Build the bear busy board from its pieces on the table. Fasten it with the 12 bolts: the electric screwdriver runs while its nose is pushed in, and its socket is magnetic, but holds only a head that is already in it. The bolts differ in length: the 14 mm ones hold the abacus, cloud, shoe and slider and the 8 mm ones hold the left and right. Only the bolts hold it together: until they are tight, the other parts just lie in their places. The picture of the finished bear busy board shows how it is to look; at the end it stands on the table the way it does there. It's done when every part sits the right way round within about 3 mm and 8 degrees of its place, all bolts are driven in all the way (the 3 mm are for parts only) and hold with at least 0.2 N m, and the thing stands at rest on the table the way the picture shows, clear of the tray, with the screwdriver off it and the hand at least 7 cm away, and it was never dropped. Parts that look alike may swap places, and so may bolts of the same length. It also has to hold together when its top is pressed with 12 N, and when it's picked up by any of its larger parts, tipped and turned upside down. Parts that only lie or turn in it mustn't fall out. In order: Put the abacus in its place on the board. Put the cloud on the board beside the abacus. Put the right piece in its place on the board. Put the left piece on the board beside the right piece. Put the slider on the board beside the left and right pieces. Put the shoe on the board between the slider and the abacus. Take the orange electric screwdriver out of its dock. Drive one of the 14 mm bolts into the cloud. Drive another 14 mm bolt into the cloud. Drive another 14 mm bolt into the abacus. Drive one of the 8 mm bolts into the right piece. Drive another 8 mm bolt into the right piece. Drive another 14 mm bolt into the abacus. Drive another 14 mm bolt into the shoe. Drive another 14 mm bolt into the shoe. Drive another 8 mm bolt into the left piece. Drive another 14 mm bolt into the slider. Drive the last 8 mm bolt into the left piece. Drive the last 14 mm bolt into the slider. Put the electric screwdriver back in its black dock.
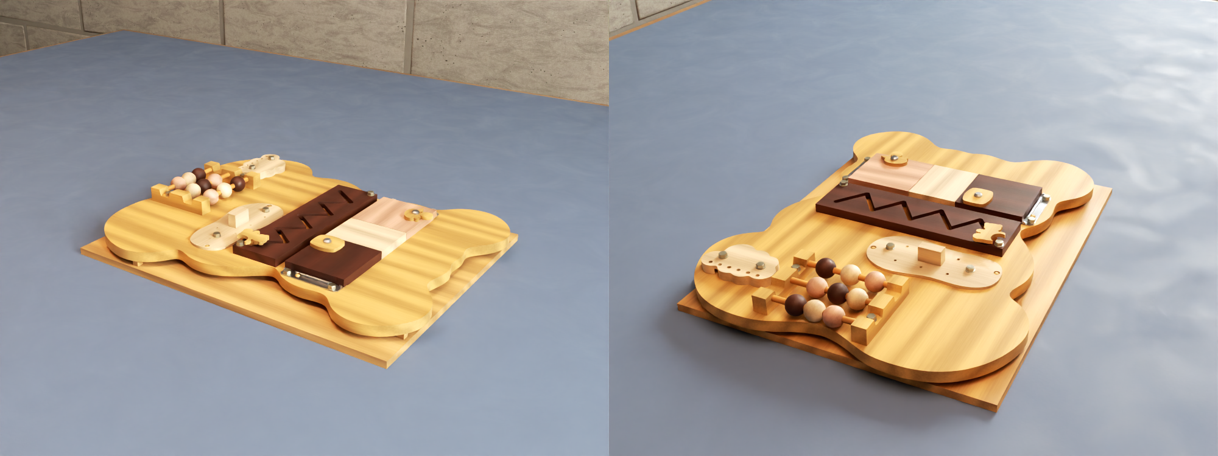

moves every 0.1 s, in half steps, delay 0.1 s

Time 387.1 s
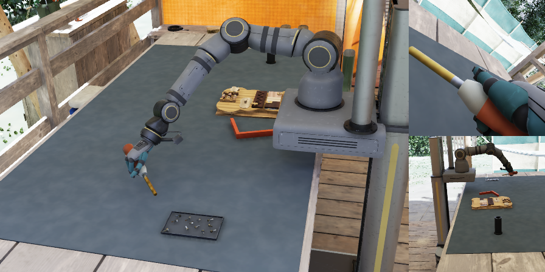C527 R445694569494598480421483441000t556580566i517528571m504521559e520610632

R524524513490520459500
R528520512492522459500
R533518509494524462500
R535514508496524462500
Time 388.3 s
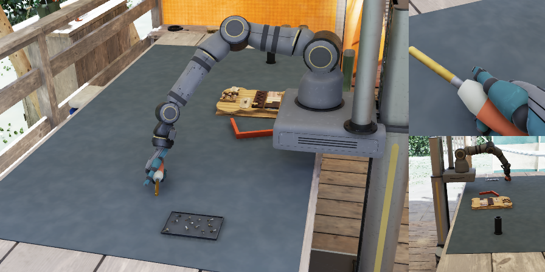C527 R465701570545580460411542485000t556580566i517528571m504521559e520605628

R549484480508534471500
R548482476510536473500
R549480470509536475500
R548480465511538478500
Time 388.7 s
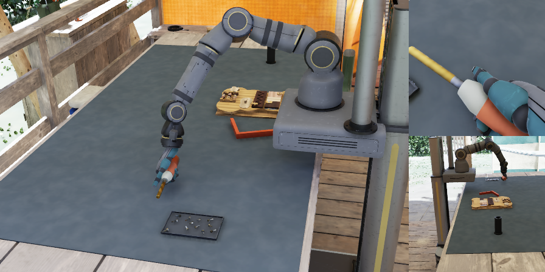C527 R474699566549573453419558506000t556580566i517528571m504521559e521597621

R549478463513538478500
R546478459514538481500
R545480454514540483500
R545484450516540485500
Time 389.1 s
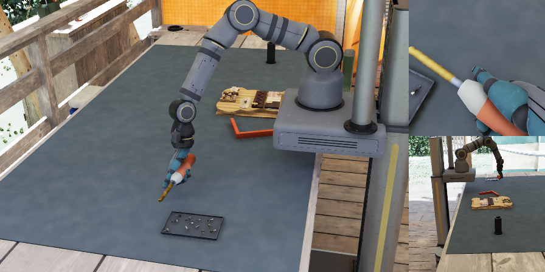C527 R483695559547570447432567529000t556580566i517528571m504521559e524589611

R544490448515540487500
R540496445517540489500
R539500441516542491500
R538504439518542494500
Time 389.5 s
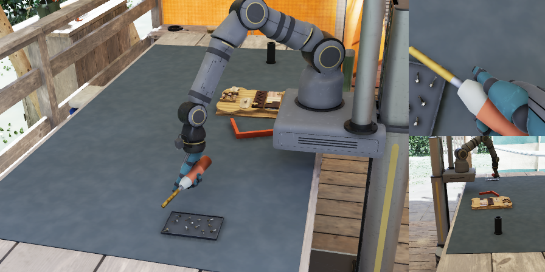C527 R490694549539572442449569551000t556580566i517528571m504521559e528584598

R534504436517542496500
R531506433517542496500
R529504431517542497500e532520429
R523502448515532499500
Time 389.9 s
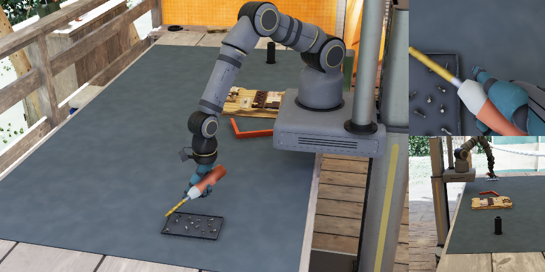C527 R496695537526576441468564569000t556580566i517528571m504521559e534585584

R512500472
hold
R500498502
hold
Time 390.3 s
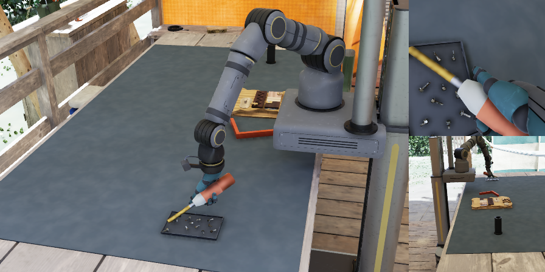C527 R499696530518580443479560577000t556580566i517528571m504521559e537587577

hold
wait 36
R499504504502498500500
R501516506502490502500
R501524506502486502500
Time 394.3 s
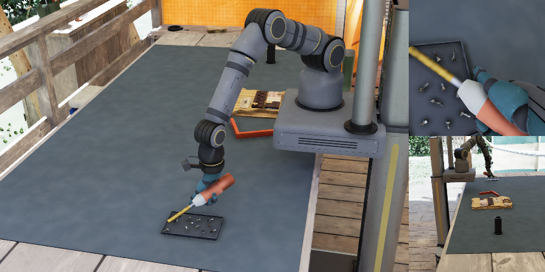C527 R499696530519580443478560577000t556580566i517528571m504521559e537588577

R499520504
R500512502500496500500
R500504502
hold
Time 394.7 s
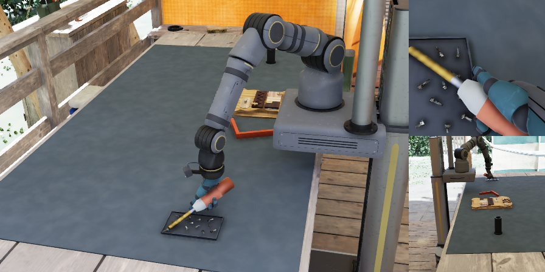C527 R499701530522581445473559576000t556580566i517528571m504521559e536590576

hold
hold
hold
hold
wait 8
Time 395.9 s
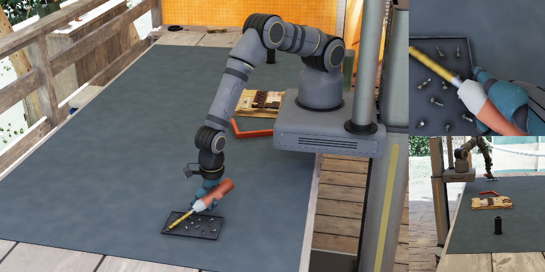C527 R499701530522580445473559576000t556580566i517528571m504521559e536590576

hold
hold
hold
hold
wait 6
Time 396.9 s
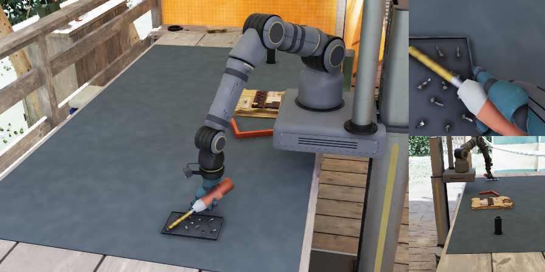C527 R499701530522580445473559576000t556580566i517528571m504521559e536590576

hold
R496498499
R494498499
R494498499
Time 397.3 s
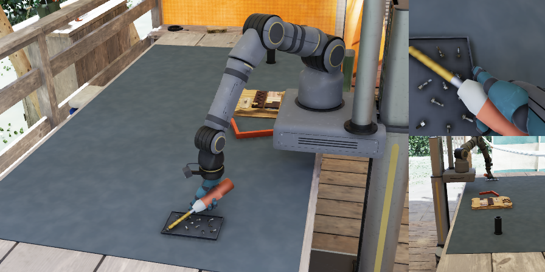C527 R499701530521580445473559576000t556580566i517528571m504521559e536590576

hold
R498498500
R498498502502498500500
R498498502507496504500
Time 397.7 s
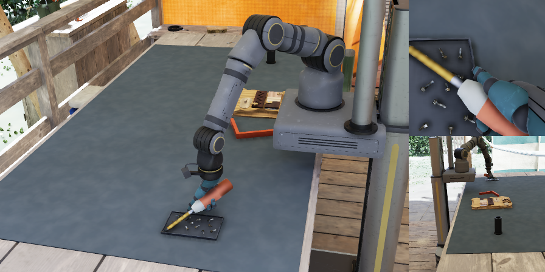C527 R498701530521581445473559576000t556580566i517528571m504521559e535591576

R497498503513494507500
R497500505518492510500
R497500505522490511500
R496500507524488511500
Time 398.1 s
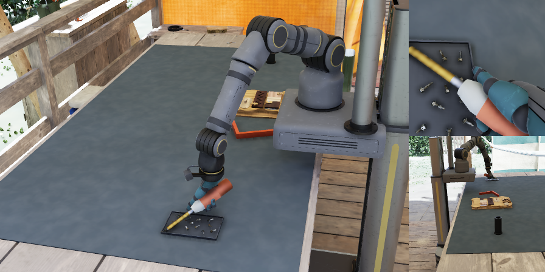C527 R498701530520586452468552579000t556580566i517528571m504521559e537592573

R496500507524490513500
R496500507524490513500
R496500507524490513500
R496500507524488513500
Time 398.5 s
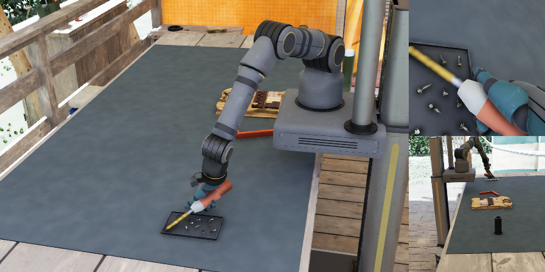C527 R497702532515593466459537583000t556580566i517527571m504521559e542593568

R496500507524488513500
R496500509524488513500
R496498509524490513500
R496498509524490511500
